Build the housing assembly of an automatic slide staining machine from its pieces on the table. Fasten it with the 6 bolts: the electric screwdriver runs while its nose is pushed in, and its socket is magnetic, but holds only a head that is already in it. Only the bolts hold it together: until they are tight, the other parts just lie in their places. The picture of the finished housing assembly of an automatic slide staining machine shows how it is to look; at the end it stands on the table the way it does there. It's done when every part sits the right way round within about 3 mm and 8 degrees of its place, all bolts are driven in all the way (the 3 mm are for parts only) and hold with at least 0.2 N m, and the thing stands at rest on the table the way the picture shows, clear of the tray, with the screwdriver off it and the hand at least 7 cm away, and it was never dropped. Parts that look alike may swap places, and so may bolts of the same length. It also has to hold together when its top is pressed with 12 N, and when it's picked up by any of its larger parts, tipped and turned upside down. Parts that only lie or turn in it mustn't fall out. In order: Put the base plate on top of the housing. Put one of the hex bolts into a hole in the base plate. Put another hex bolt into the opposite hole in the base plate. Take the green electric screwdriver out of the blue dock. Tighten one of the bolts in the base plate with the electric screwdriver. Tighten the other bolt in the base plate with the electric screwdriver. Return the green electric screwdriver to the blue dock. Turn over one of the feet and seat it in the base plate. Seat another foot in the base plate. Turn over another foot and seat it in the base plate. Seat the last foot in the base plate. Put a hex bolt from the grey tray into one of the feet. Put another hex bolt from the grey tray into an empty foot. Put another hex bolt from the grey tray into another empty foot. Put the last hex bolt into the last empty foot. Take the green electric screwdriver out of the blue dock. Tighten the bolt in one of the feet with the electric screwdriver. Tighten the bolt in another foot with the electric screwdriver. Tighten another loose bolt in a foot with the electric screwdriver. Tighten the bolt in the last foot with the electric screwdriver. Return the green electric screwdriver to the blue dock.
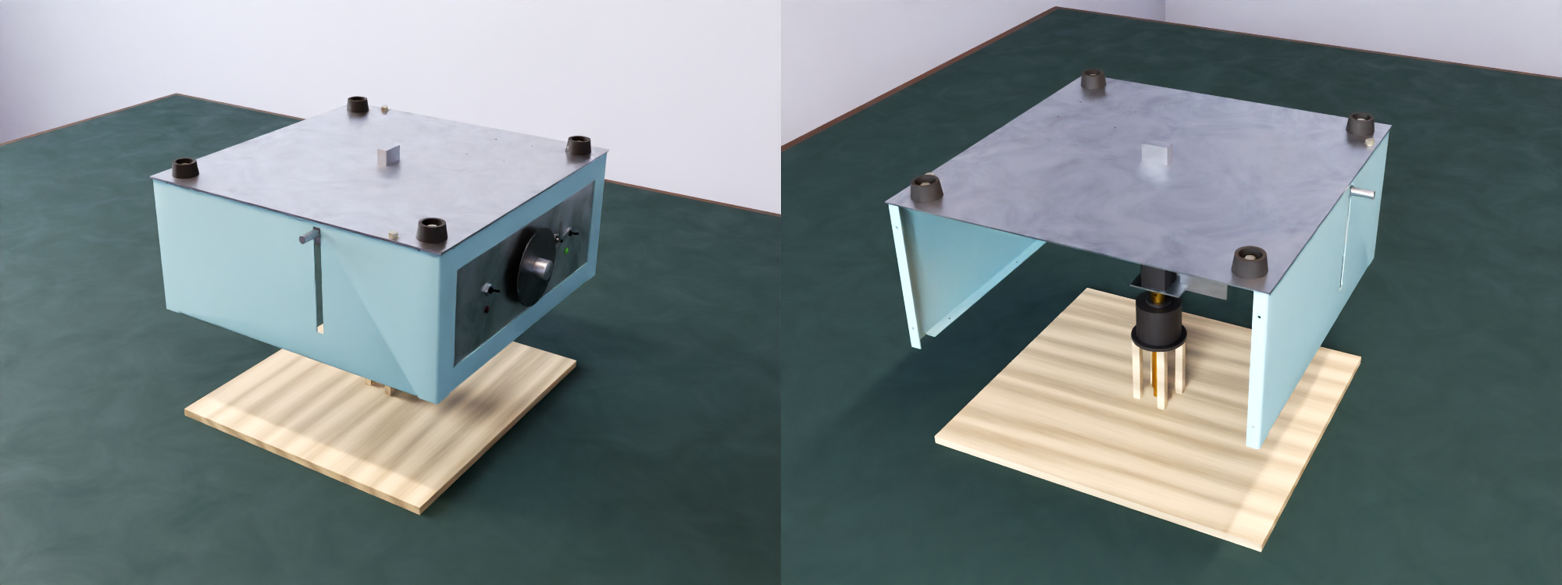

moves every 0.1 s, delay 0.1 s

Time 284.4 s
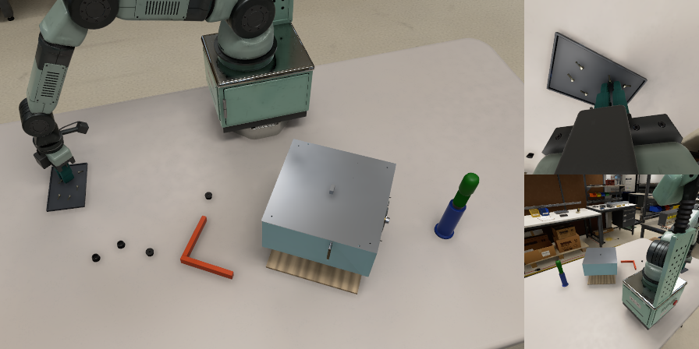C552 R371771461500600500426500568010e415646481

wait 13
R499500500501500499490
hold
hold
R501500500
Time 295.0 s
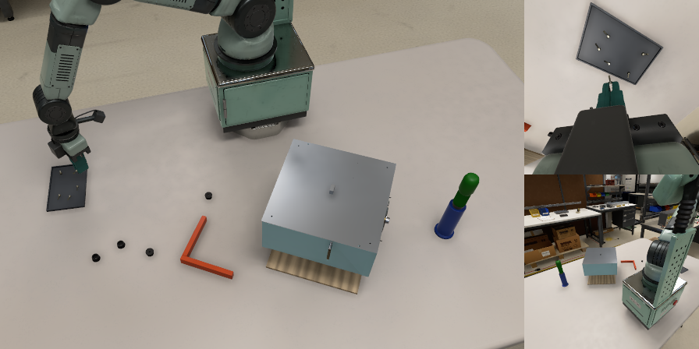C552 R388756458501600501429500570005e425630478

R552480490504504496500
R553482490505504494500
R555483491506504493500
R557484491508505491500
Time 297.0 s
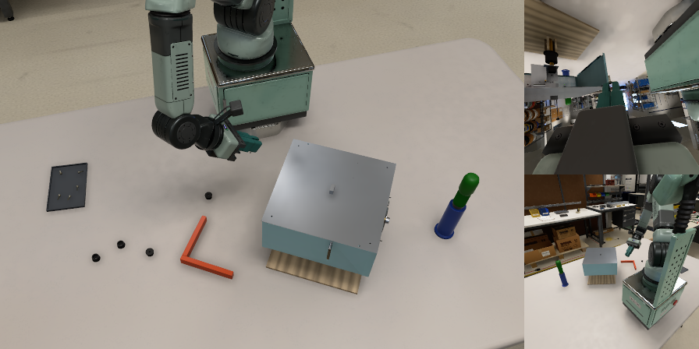C552 R503717445568563538452499587005e466609463

R550488521503501493500
R543490522503500495500
R536493520502500496500
R524496515
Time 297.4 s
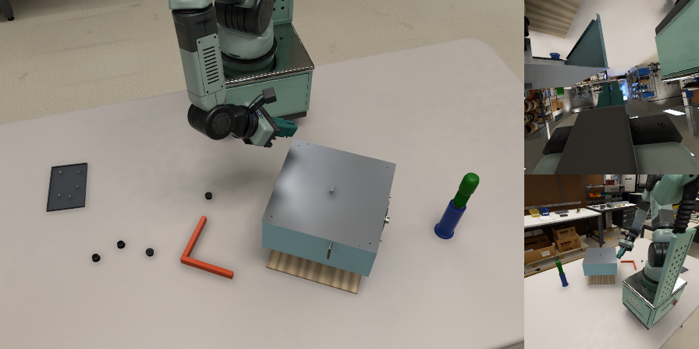C552 R522713453573554540452499588005e472607463

R516498510
R507499505
hold
hold
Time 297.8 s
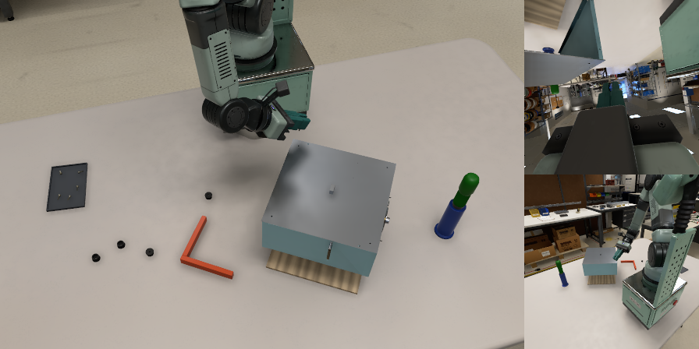C552 R528712457574553540453500588005e474605464

hold
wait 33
R502501498
R504502496
R507504493
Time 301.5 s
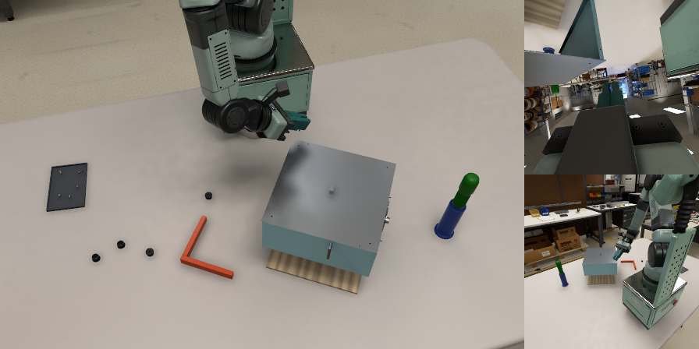C552 R528712456574553540453500588005e474606464

R509506489
R510508489
R509509490
R506507494
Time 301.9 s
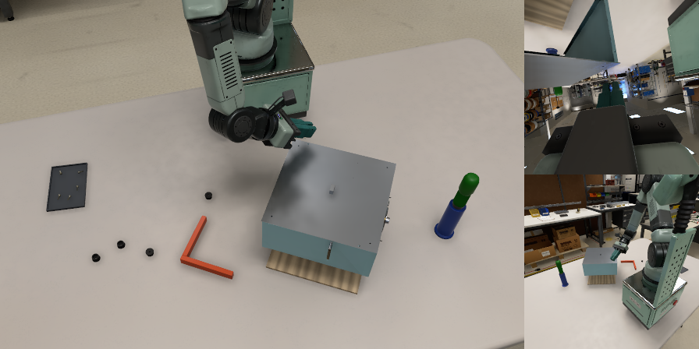C552 R532715452574553540452500588005e475608460

R503505496
hold
hold
R500500500
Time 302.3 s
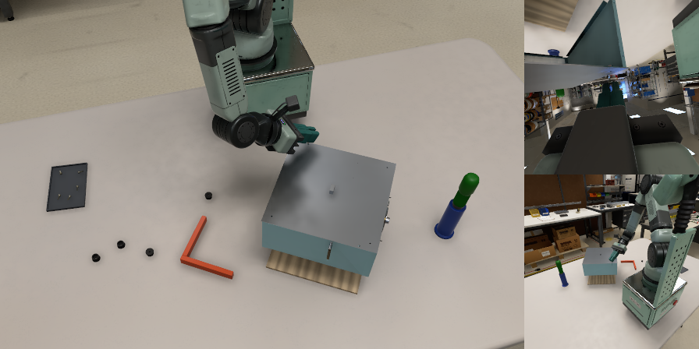C552 R533716451574553540453500588005e475611458

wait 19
R500501500
R501502500
R501502500500500499500
R500501500501500498500
R500501500501500498500
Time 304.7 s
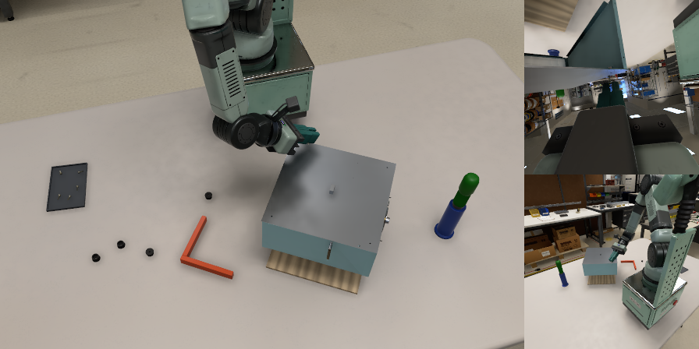C552 R533717451575553540453500588005e475611457

R500501500501500497500
R500501499502500497500
R499501499502500497500
R499500500502500497500
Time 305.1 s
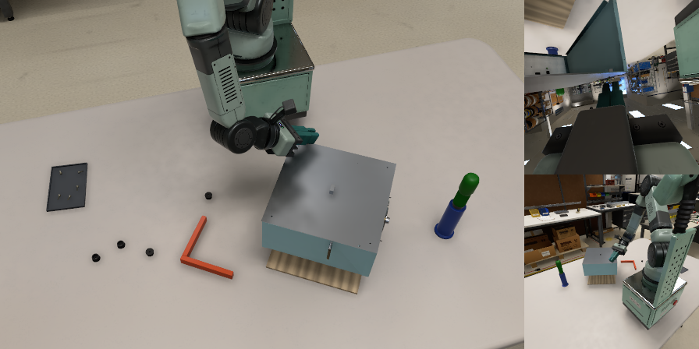C552 R533717451577549542453500588005e474613456

R500500500
R500501499501500498500
hold
hold
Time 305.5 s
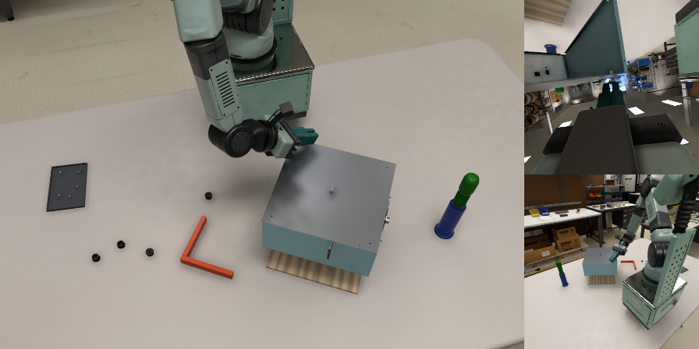C552 R533718451578546542453500588005e472615454

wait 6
R500500500
R500501500
hold
R500501500
R500501500
hold
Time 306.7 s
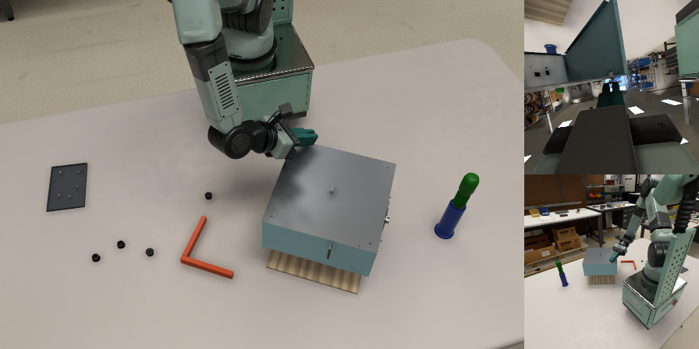C552 R533718451578545542453500588005e472616454

hold
R500500500
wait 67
R500500500500500500515
R500500500500500500507
hold
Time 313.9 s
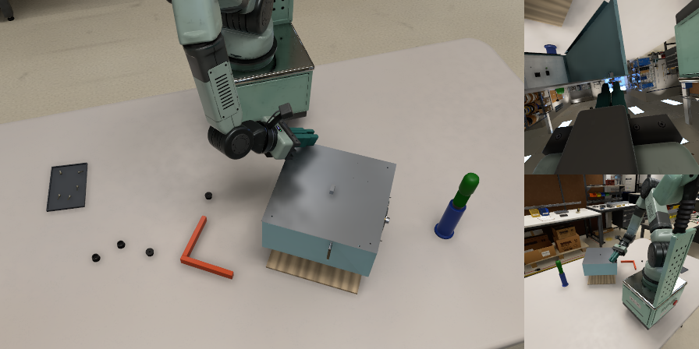C552 R533718451578545542453500588015e472616453

hold
R500499500
R499497499
R497494498
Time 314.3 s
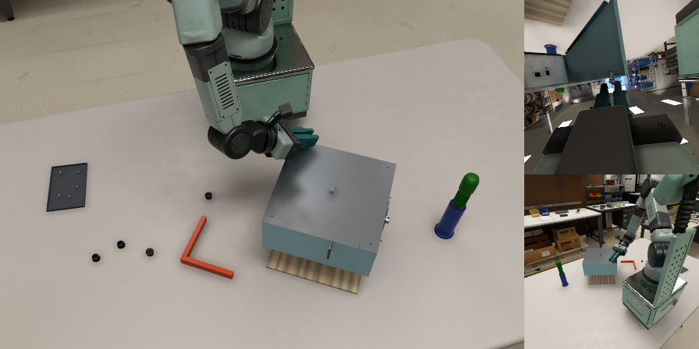C552 R533718450578545542453500588012e472616453

R491490494499500502500
R483488490498500503500
R472489486497499505500
R461494485496498507508
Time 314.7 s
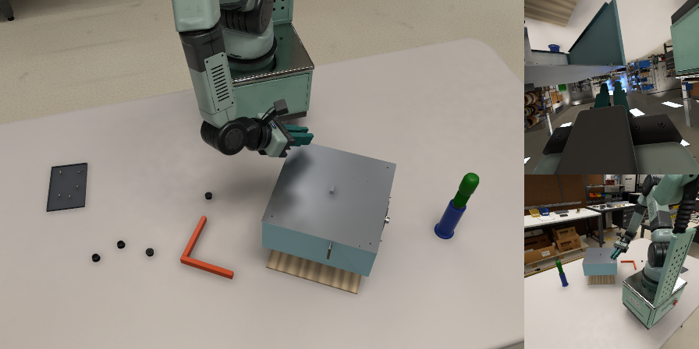C552 R528714448577548541453500588012e472612457

R450501487494497510500
R444508490493495512500
R443512494493493513500
R442515497492492513500
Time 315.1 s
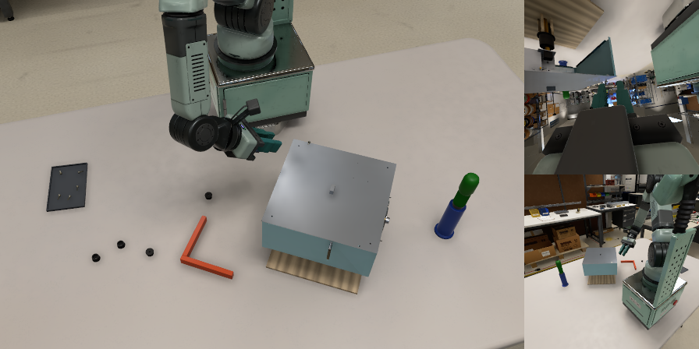C552 R507715443567563540448500585020e470609462

R443517500491491513500
R443517502490490514500
R442518503489489514500
R441518503489489514500e491498507
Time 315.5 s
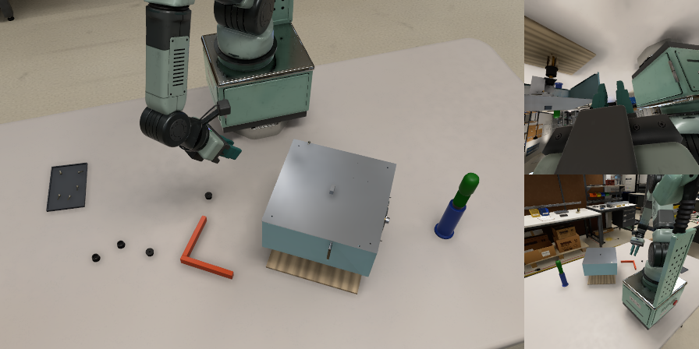C552 R484721443549578538438500578020e468608464

R441518502488489513500
R442517501488488513500
R441518501487488512500
R442517501487488511500
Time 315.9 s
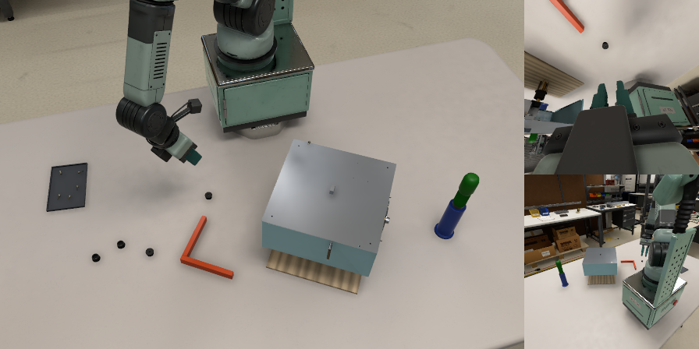C552 R460728443528591530426500567020e464607466

R441517502487488510500
R441517501488487510500
R441517501488487509500
R443516501488487507500
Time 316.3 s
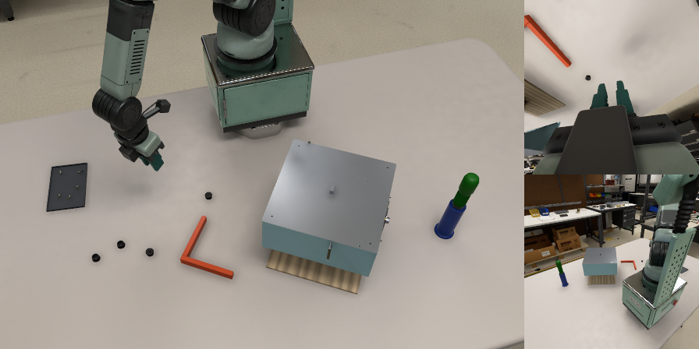C552 R435735444511598517415500553020e457609469

R444516501489488506500
R442516501491489505500
R443516502493489504500
R444516503495489502500
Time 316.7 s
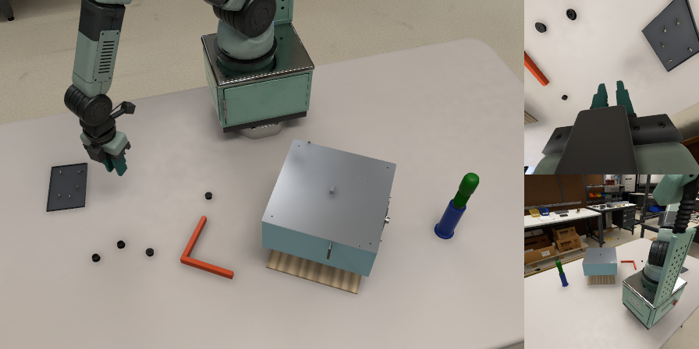C552 R412742445502600504408500538020e444614473

R447517504497490501500
R447519504498491501500
R448521504499492501500
R450524504500492500500
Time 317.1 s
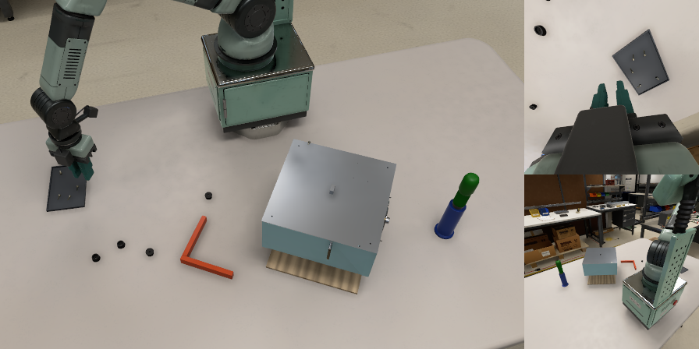C552 R389749446500600500403500525020e429624478

R458525504500494500500
R467523503500496501500
R479518501500497501500
R488512500
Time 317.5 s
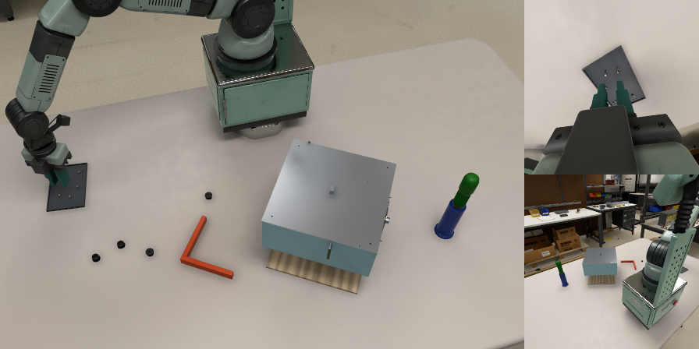C552 R373759448500600500401500517020e418639480

R494506500
hold
hold
hold
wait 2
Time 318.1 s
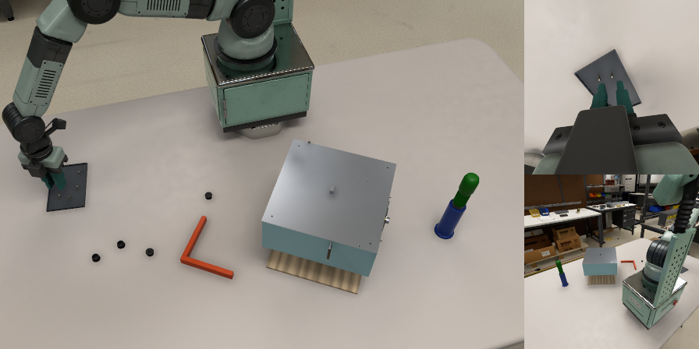C552 R371761448500600500401500516020e416643480

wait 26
R500502501500500500490
R500506502500501500500
R500511503500502500500
R500516504500502500500
R500517504500502500500
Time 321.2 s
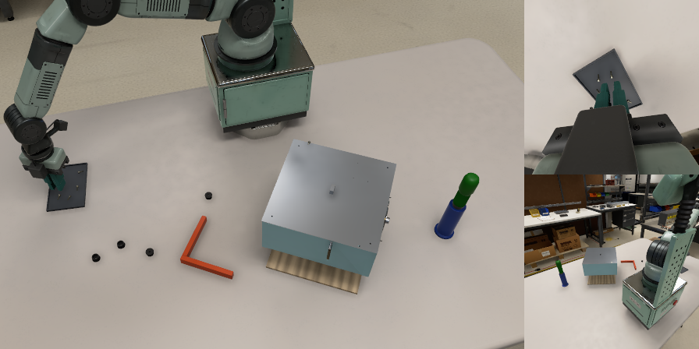C552 R371763448500600500402500518009e416644480

R499514503
R499509501
R500507501
R500504500
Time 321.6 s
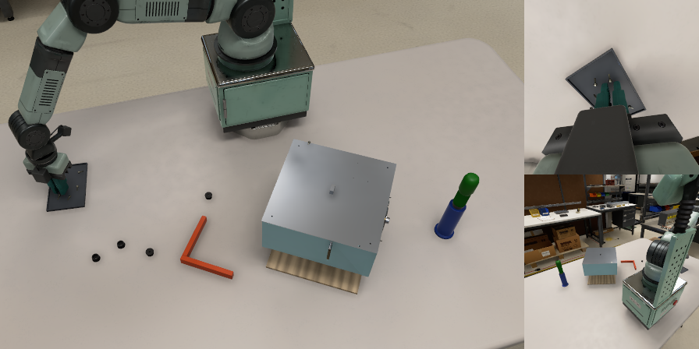C552 R371769449500600500402500519009e414649480

R500502500
R500501500
hold
hold
hold
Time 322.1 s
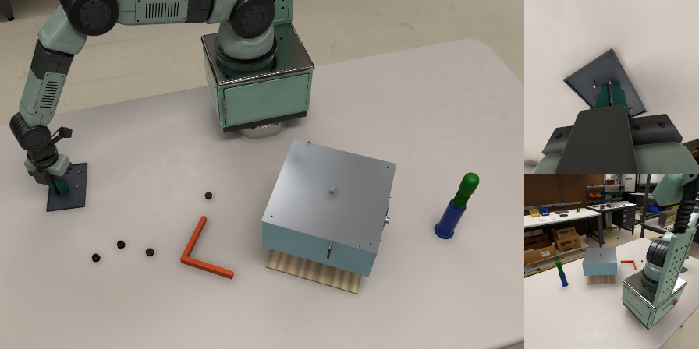C552 R371770450500600500402500519009e414649479

hold
hold
hold
hold
hold
hold
hold
hold
hold
hold
hold
R500500500500500500491
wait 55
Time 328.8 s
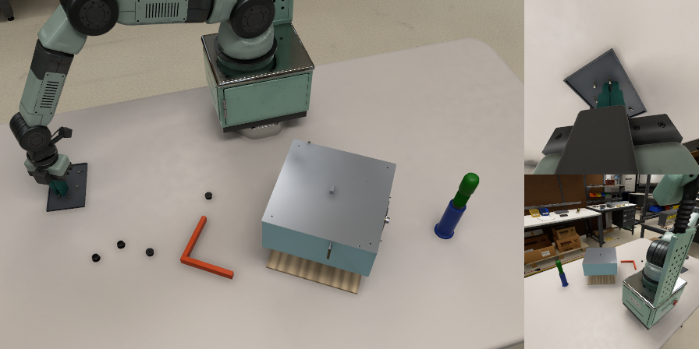C552 R371770450500600500402500519005e414649479

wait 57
R501498500
R502494500
R507486498500501500500
R514479495500502500500
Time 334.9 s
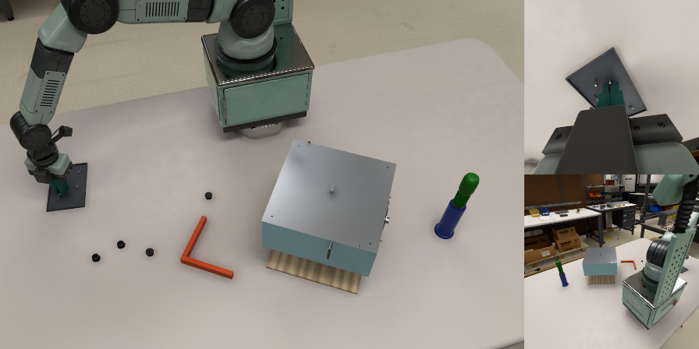C552 R372769450500600500402500520005e415648479

R526474491500503500500
R536471487500505500500
R543473484500507499500
R546476483500508499500
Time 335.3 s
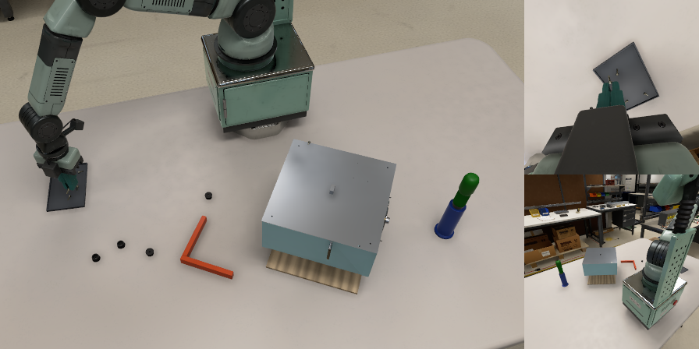C552 R383758445500600500403500525005e421637477

R549479482501509499500
R551480482503509499500
R552480482504510498500
R551480483506510497500e534481485
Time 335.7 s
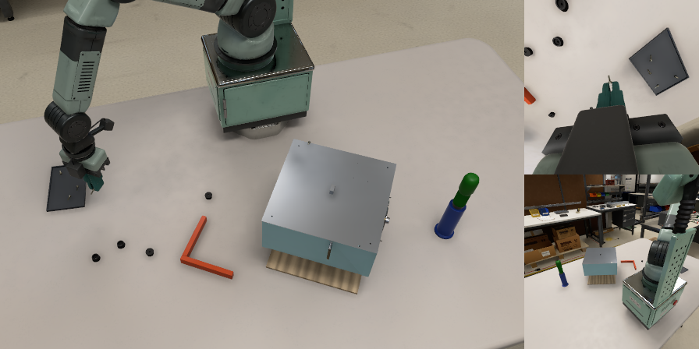C552 R404749438501600502407500537005e435625470

R551481484507510496500
R553482484508511496500
R555482483508512495500
R556482483509512494500
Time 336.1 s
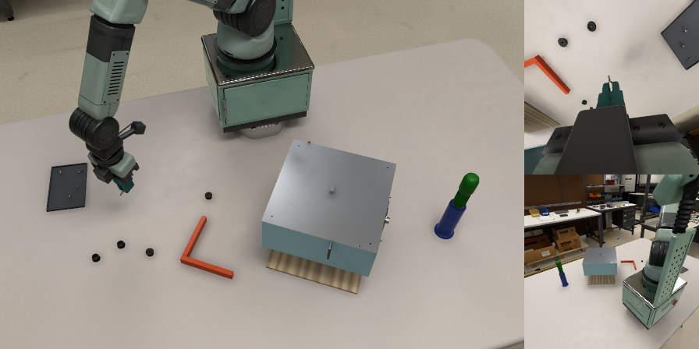C552 R425741431506599511414500551005e449618464

R557481483509512493500
R555481483510512492500
R555480482510512491500
R554481482509512491500
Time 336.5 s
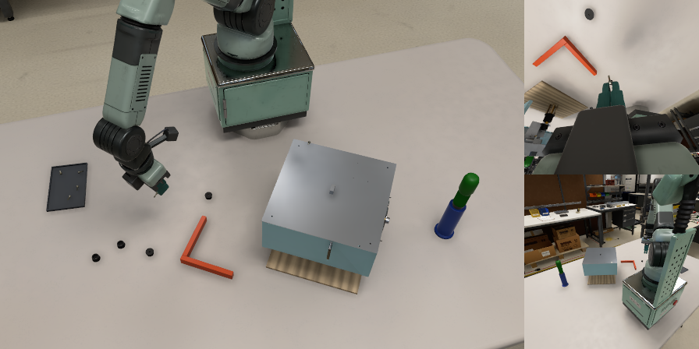C552 R448733424519596522424500565005e461615459

R554481481509512491500
R553482481509511490500
R555481481509511489500
R556480481508511489500
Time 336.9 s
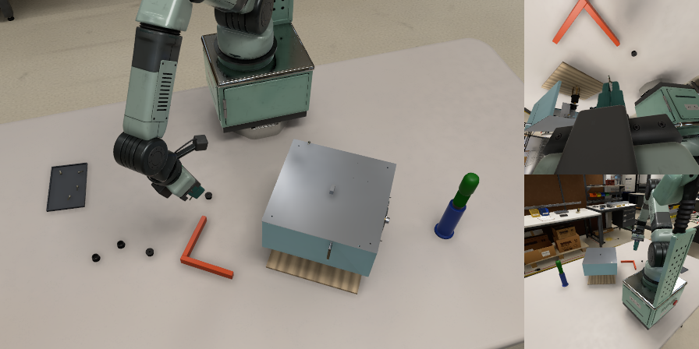C552 R470726417535589530436500577005e467616455

R557481481508511489500
R555483482507510489500
R555483481506510488500
R554483481506509489500
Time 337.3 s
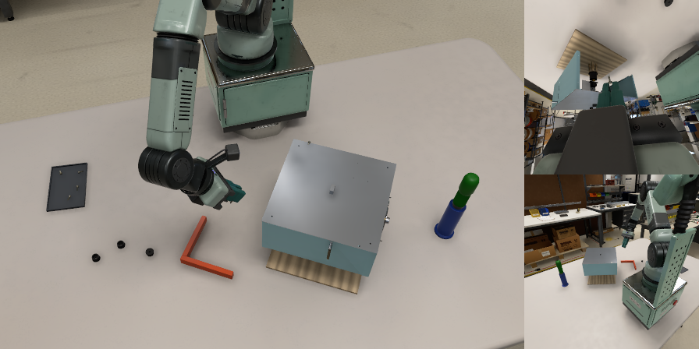C552 R493718409553579533448499585005e472618451

R555485481506508489500
R556488480505507489500
R556492478504506490500
R556496478504505490500
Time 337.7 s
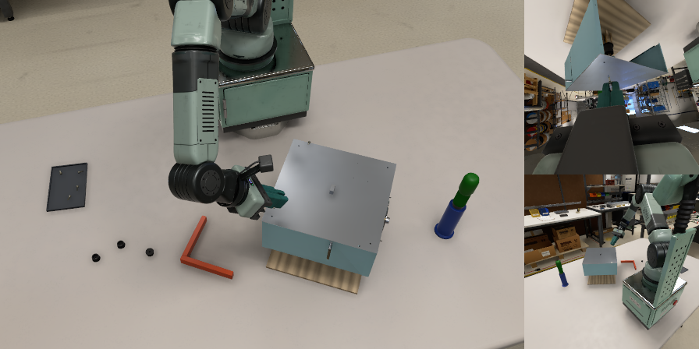C552 R516712401567567532457500590005e477622447

R557498479504503491500
R555500480503501492500
R551501482502501494500
R542502485501501496500
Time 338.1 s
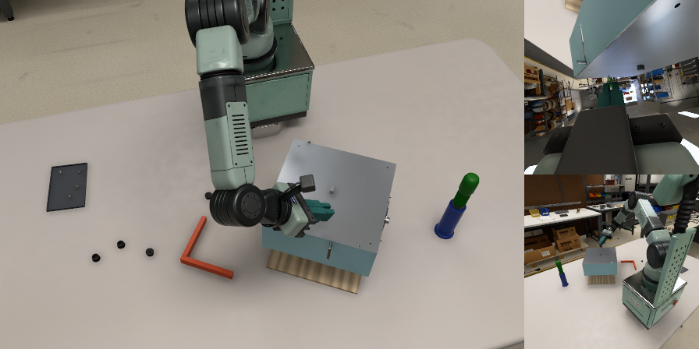C552 R539711392575557533460499592005e484631440

R530501489
R519501493500500499500
R509500497
hold
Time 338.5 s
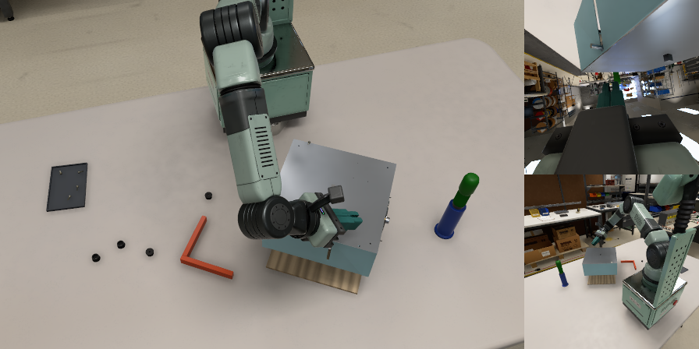C552 R550712388577554534460500592005e490637437

hold
hold
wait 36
R501501498
R502502496
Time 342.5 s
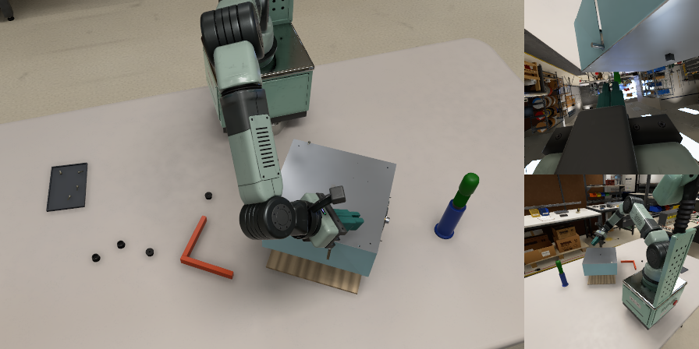C552 R550712388577554533460500592005e490637437

R504504494
R507507490
R509509488
R509509488
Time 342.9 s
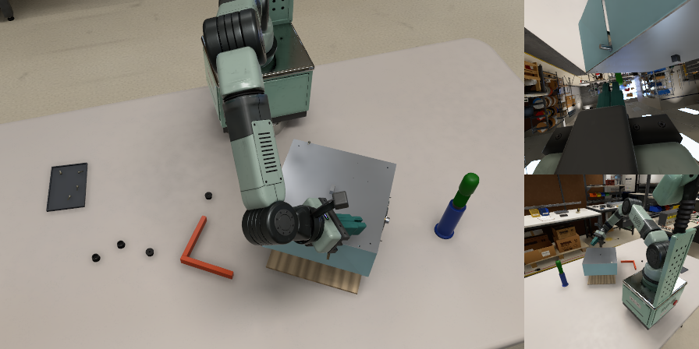C552 R552713385577554534460500592005e491640435

R507507491
R504505495
R502503498
hold
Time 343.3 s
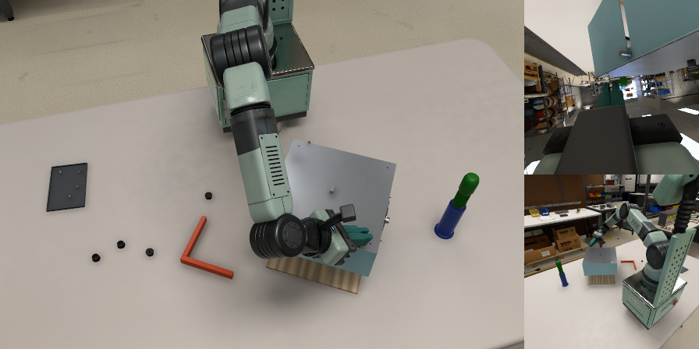C552 R555716382577554534460500592005e494646433

hold
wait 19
R500501500
R500502500
R500502500
